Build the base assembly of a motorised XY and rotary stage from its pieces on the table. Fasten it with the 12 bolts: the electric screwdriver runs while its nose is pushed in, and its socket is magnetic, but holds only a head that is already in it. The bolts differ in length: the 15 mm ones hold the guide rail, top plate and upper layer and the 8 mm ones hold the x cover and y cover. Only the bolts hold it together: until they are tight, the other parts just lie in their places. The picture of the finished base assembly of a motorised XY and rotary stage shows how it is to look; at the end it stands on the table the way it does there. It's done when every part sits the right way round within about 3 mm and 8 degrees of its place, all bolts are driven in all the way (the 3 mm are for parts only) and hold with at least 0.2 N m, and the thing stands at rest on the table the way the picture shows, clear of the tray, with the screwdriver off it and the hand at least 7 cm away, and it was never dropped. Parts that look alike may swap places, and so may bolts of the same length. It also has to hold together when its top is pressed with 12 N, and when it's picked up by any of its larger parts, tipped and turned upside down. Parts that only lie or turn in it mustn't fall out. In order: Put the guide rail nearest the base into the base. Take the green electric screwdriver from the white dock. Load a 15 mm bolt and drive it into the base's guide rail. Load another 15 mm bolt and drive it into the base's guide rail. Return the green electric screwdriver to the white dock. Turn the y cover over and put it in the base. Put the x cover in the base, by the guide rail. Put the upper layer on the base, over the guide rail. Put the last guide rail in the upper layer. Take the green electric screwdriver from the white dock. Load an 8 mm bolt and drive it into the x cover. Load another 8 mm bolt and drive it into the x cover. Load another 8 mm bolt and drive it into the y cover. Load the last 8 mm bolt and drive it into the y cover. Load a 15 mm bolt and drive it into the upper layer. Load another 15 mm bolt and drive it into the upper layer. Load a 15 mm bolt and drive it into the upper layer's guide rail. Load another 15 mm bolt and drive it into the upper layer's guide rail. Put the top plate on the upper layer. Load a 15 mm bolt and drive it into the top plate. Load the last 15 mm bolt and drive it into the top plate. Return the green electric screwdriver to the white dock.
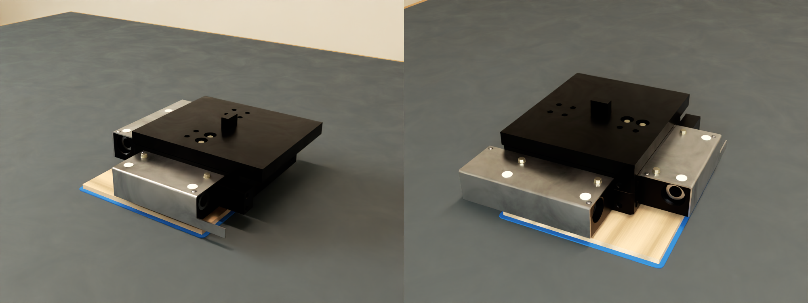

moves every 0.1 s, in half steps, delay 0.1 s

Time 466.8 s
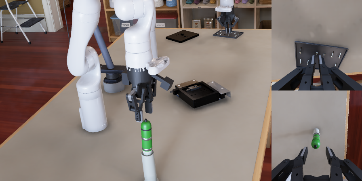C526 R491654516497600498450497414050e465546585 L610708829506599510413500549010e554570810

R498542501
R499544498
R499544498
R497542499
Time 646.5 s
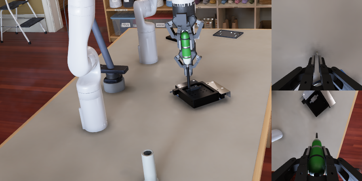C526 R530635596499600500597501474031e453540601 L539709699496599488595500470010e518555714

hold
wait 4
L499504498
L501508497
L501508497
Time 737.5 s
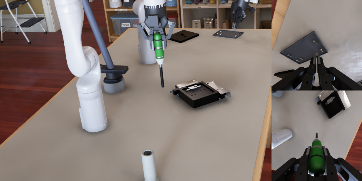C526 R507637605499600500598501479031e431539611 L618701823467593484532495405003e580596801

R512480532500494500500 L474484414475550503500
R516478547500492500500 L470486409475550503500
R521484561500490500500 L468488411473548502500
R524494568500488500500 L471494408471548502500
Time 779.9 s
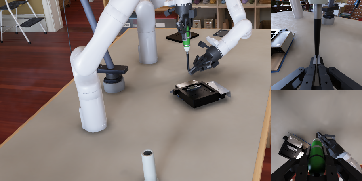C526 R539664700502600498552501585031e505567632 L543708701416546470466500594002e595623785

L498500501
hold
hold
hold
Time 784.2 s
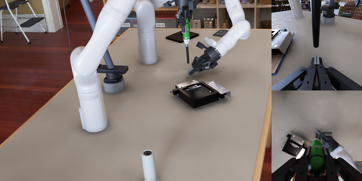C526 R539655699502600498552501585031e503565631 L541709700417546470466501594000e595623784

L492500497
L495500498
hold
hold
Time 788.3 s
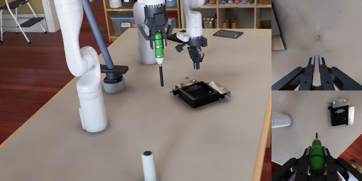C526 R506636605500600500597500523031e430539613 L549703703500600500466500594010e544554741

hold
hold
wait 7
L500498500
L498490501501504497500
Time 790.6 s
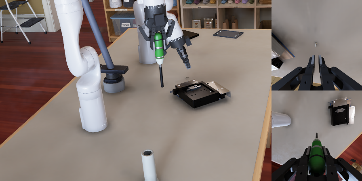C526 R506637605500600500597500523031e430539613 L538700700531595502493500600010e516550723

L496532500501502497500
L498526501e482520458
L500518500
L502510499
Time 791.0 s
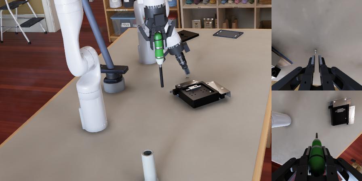C526 R506636605500600500597500523031e430539613 L537707700533594502495500600010e512555712

hold
L500500500499500498500
hold
hold
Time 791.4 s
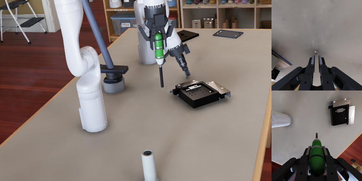C526 R506636605500600500597500523031e430539613 L537709700534594502495500600010e511556710

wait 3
L502502499
L501504497
L503508497
L501508497
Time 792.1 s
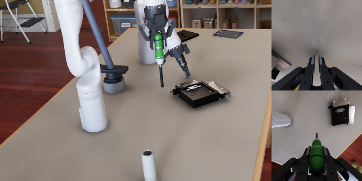C526 R506636605500600500597500523031e430539613 L538709700534594502495500600010e511556709

L501510497
L499508498
L500506500
L498504501
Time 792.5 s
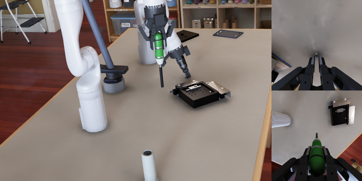C526 R506636605500600500597500523031e430539613 L538711699534594502495500600010e511558707

L500504500
hold
hold
hold
hold
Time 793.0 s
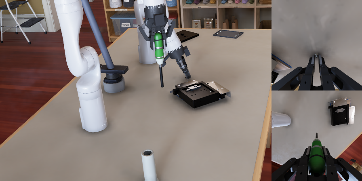C526 R506636605500600500597500523031e430539613 L538711699534594502495500600010e511558706

hold
L500502500
L498500501
L496500501
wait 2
L499502498
L502502499
hold
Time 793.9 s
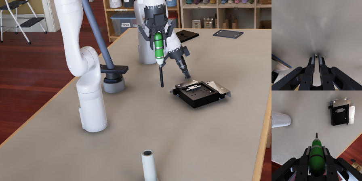C526 R506636605500600500597500523031e430539613 L537711700534594502495500600010e511558706

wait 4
L502502499500500500495
L502502499500500500495
L502502499500500500495
L502502499500500500492
hold
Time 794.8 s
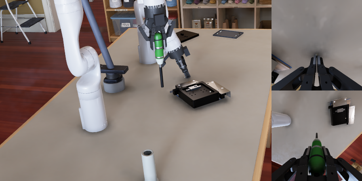C526 R506636605500600500597500523031e430539613 L537711700534594502495500600002e511558706

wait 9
L500500500
L500498500
hold
hold
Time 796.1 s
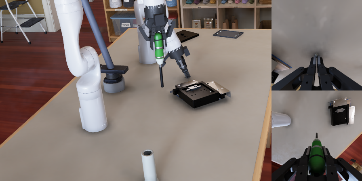C526 R506636605500600500597500523031e430539613 L537711700534594502495500600002e511558706

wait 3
L500500500500500500514
L500500500500500500504
hold
hold
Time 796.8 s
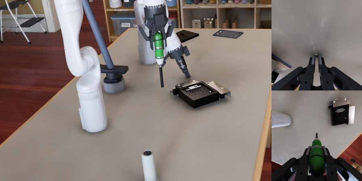C526 R506636605500600500597500523031e430539613 L537711699534594502495500600010e511558707

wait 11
L500498500
L499490498
L499482498
L500474500
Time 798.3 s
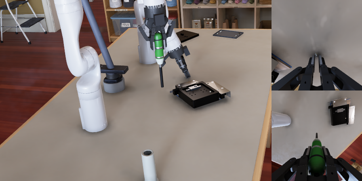C526 R506636605500600500597500523031e430539613 L537710699534594502495500600010e511557708

L501468504
L501472502
hold
L502506499
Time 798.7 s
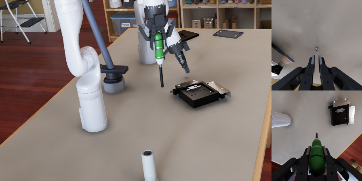C526 R506637605500600500597500523031e430539613 L537704700534594501495500600010e511552715

L502518499
L500522500
L498518501
L500512500
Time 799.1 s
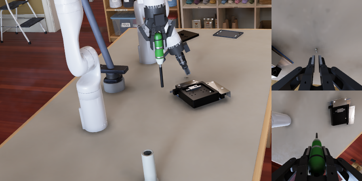C526 R506636605500600500597500523031e430539613 L538707700534594502495500600010e511554712

L500506500
hold
hold
hold
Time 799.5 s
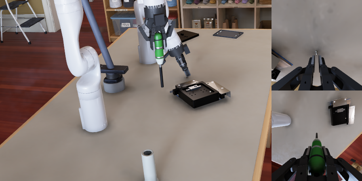C526 R506636605500600500597500523031e430539613 L537709700534594502495500600010e511556710

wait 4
L500502500
L500506500
L498510501
L498508501
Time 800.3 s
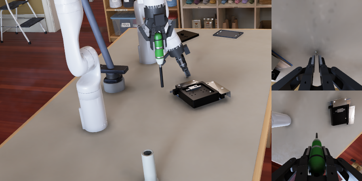C526 R506636605500600500597500523031e430539613 L537710700534594502495500600010e511557708

L500506500
L500506500
L500506500
L500506500
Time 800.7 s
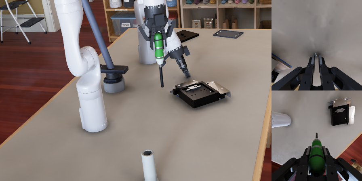C526 R506636605500600500597500523031e430539613 L537711700534594502495500600010e511558707

hold
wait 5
L500502500500500500495
L500502500500500500495
L500502500500500500490
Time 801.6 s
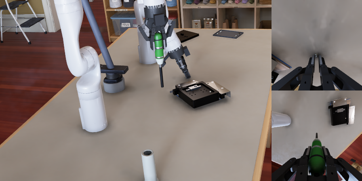C526 R506636605500600500597500523031e430539613 L537711700534594502495500600009e511558706

hold
hold
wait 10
R501498502 L500500500
R502496506 L499496498
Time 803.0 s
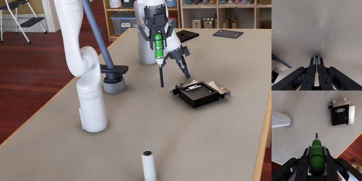C526 R506636605500600500597500523031e430539613 L537711700534594502495500600002e511558706

R507488519 L499486498
R513482534 L500472500499500503500
R518482549500498500500 L501466502498498505500
R522486558 L503464501497498510500e534470568
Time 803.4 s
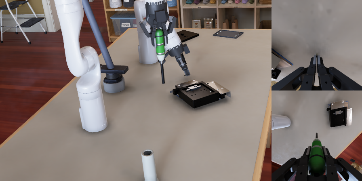C526 R509634611500600500597500523031e432539611 L537706700533594501495501600002e512554714

R522492564500496500500 L503468501498498511500e549474573
R523500562 L503474501496498517500
R521506556500498500500 L503482501494496519500e562488573
R521506554 L504484500493496522500
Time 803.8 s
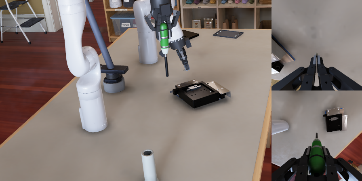C526 R513634624500600499597500525031e438539606 L538701700523597498493503600002e522549728

R520506552500498500500 L504486500493496522500e571500574
R520506552 L503486497494496524500
R520504552500498500500 L504488499494496524500e575512574
R518504553 L504488499492496524500
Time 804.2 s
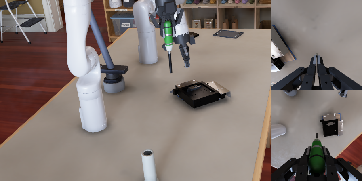C526 R517635633499600499597501526031e446539603 L538698700510599495490506599002e532549740

R519506557500498500500 L504488500493494526500
R520508563500496500500 L504484499492494531500
R520508569 L504482500491494533500
R526510580501496497500 L506484500491494538500
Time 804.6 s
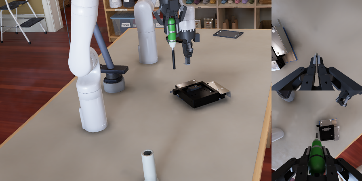C526 R521636646499600499596501528031e457541601 L539694700492599490485509599002e545553755

R534512594 L507488502491494544500
R535514604500496500500 L509496501491492549500
R534516607 L509508501491492549500
R534516607499496498500 L507522502491492549500
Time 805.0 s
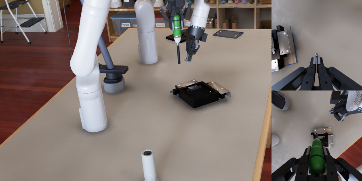C526 R528639665499600498595501530031e475546606 L540692700464592482478510597002e564566773

R535514609499496498500 L505528502491494549500
R532520606499496498500 L505530502493494550500
R533528599 L503532503493494550500
R527540582502496499500 L503532503494494547500
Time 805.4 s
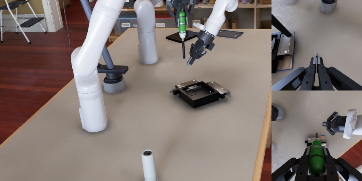C526 R536644690500600497595501532031e495557625 L542697700434570474469507595002e586598787

R520544563 L503532501496496544500
R513546540501498497500 L502532499497498537500
R509542522e521520516 L502536499498498529500
R505538507 L502534499499500515500
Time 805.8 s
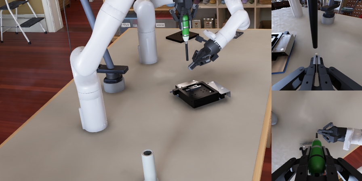C526 R539653699500600497594500533031e500563633 L542703701419551470466501594002e593617789

R503536501 L500528500500500506500
R500526500 L499518498
R499522498 L500510500
R500512500
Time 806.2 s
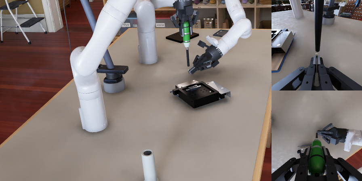C526 R539660700501600498594500533031e503565633 L543708700417547470466500594002e595627789

R500506500
hold
hold
R500498500
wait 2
R500498500498500501500
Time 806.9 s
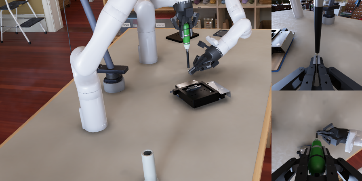C526 R539662700501600498594500533031e503566633 L543708701417547470466500594002e595627789

hold
hold
R499504498
R499508496
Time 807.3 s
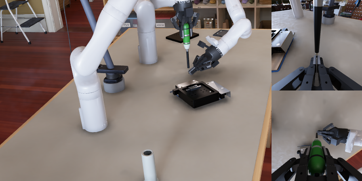C526 R539662700500600497594501533031e503566634 L543708701417547470466500594002e595627789

R500510496
R502506499
hold
R500500500
